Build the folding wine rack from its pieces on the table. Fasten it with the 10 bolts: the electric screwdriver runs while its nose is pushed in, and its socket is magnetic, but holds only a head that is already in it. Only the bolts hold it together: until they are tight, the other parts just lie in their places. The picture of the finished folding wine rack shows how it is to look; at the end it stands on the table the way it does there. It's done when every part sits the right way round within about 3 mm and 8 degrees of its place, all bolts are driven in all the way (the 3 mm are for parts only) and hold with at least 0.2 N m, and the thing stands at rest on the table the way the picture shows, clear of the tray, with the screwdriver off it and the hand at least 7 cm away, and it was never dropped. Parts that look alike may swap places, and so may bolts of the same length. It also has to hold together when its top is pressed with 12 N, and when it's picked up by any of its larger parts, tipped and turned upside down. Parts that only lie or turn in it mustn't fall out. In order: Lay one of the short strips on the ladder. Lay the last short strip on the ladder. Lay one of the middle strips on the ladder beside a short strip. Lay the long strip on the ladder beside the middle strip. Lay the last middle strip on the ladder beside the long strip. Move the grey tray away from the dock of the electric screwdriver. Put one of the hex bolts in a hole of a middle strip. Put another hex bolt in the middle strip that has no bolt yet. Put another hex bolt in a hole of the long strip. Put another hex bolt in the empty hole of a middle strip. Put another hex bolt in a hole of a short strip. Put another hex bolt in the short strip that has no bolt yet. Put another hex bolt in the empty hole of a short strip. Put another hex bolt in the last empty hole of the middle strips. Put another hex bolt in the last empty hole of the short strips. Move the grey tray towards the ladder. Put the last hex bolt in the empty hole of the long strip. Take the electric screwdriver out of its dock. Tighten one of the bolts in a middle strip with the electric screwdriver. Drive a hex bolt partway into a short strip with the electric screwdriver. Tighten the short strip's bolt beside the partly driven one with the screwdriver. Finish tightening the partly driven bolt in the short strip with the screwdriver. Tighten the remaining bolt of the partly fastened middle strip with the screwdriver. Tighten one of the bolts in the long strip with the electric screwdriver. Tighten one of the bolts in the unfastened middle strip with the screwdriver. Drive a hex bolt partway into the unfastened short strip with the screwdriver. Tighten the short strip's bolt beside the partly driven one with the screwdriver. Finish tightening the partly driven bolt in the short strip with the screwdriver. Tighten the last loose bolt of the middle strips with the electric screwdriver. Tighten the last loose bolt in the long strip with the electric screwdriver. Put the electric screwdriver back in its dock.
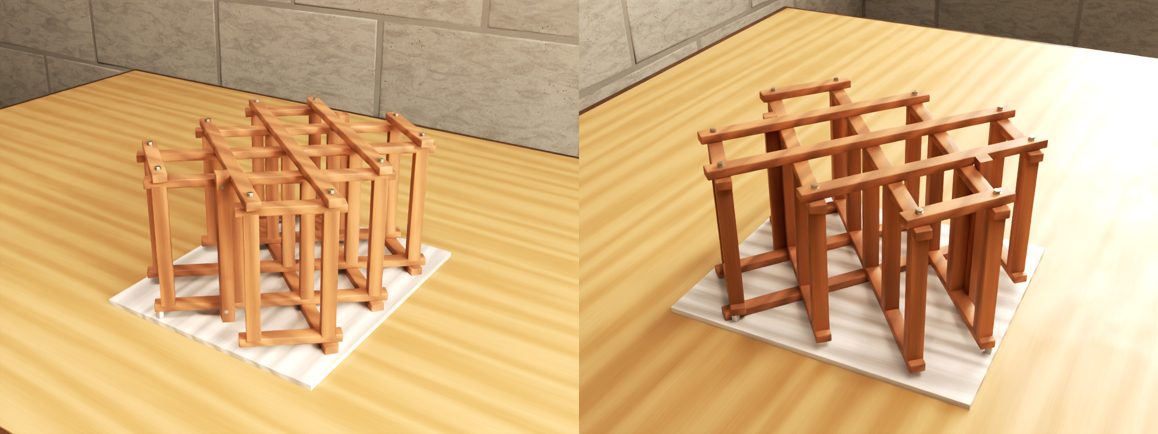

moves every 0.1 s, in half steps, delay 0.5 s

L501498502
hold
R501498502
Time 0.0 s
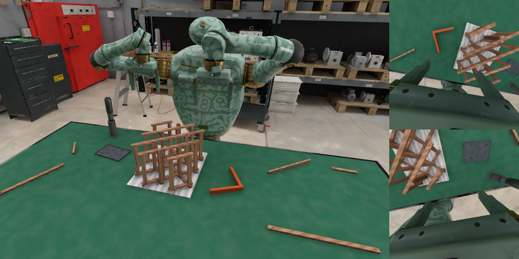C528 R445583499501600499403501523110e386556531 L516576442501600500403501523110e586533459

L500500500
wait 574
L503498501
R496500499500502500500 L509500501
R487502500500506500500 L519504500
R474504498500516500500 L538512500
R465504497500524500496 L559518499
R457506498500530500500 L577520497
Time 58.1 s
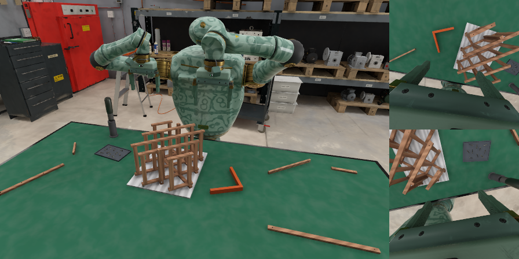C528 R445583499501600499403501523110e386556531 L516576442501600500403501523110e585533459

R453508497500534500493 L590522497
R448508496501536502500 L596524497
R449506494499536503493 L599526498
R449508494499536503500 L599526498
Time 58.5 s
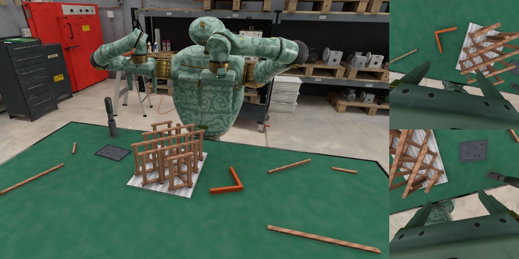C528 R440584498501600500405501530110e385556534 L522578442501600500403501523110e590534460

R450510496500536500494 L594524498
R452510495500536500500 L585524496
R452508495501538502494 L578524495
R452508495501538502500 L564520495
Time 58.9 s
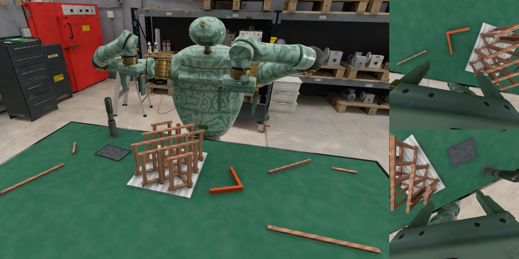C528 R430586497501600499415501553093e382559542 L541583441500600499403500523110e607539463

R452508495498536501494 L547514497
R450510496498536501500 L531508498
R448510496501536502494 L517504501
R451512498501536502500
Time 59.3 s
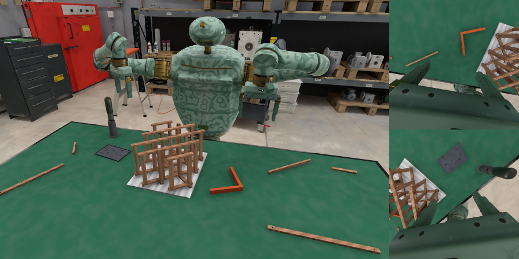C528 R419588496501600499433501574081e381562549 L560589440500600500403500523110e623546470

R453514499500536500494 L502500499
R451514500500538500500
R451512498499538503494
R450514496499536503500
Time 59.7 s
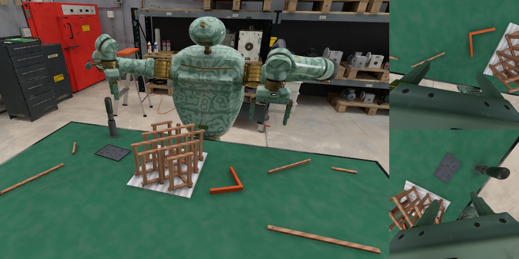C528 R409590495501600499456501590069e380564554 L569592439500600500403500523110e631551475

R452514495500536500494
R452514495500536500500
R453516497501536502494
R451518498499536503500
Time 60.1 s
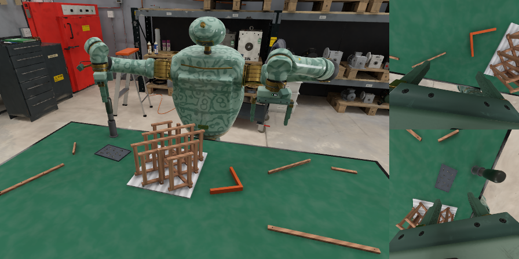C528 R398593494500600499482501598057e380566558 L570592439501600500403501523110e631551475

R449518498498536501495
R451520498500536500500
R452520495501538502500
R451522493501538502500
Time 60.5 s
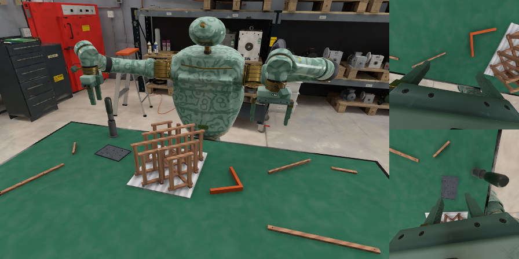C528 R387596493500600499509501600045e380567560 L570592439501600500403501523110e631551475

R453522493498536501500
R454526495498536501500
R454530496498536501500
R454534496501536502500
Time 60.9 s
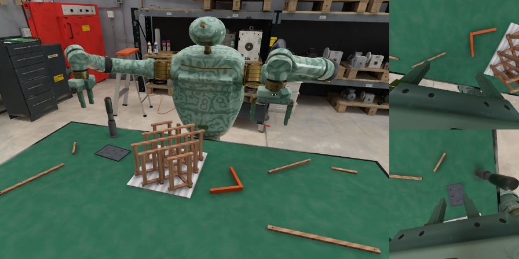C528 R376601492500600500536500593040e380568561 L570592439501600500403501523110e631551475

R453538497501536502500
R452542495498536501500
R451546493498534501500
R449558494501534502500
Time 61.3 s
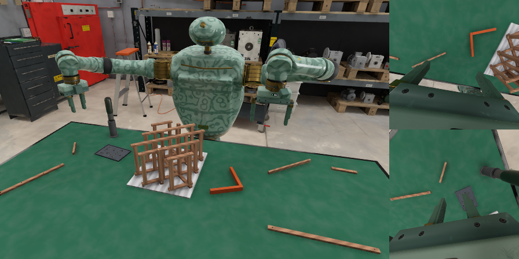C528 R366606491500600500560501580040e380569560 L570592439501600500403501523110e631551475

R452570495501534502500
R456580496498530501500
R463586498498522501500
R474586498499514503500
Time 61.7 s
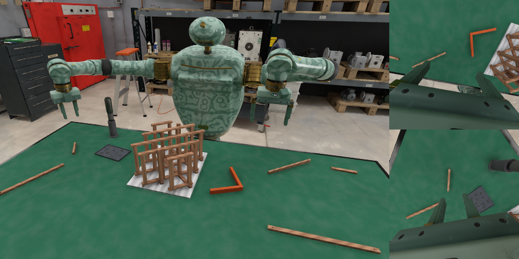C528 R356615490500600500580500560040e380570557 L570592439501600500403501523110e631551475

R485580499499508503500
R494566500
R500548500
R500532500
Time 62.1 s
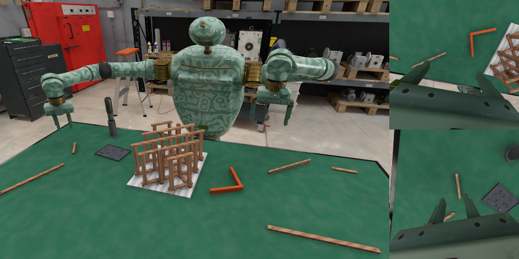C528 R346631488500600500592500540040e380573552 L570592439501600500403501523110e631551475

R500518500
hold
hold
hold
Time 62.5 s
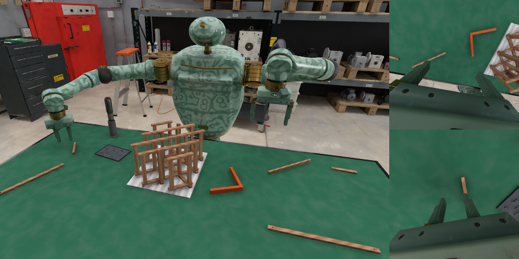C528 R343647488499600501594501535040e381578549 L570592439501600500403501523110e631551475

hold
hold
hold
hold
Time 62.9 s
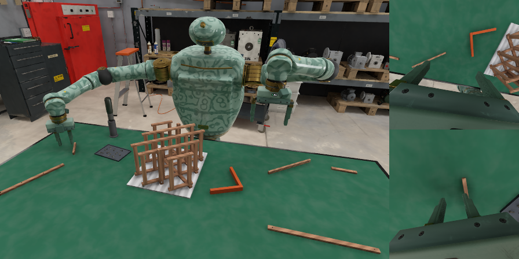C528 R343650488499600500593501535040e381579548 L570592439501600500403501523110e631551475

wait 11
R505500503
R511500502
R520500504
R527500506
R533504504499498498500
R533506504
R528510503500498500500
R522512503
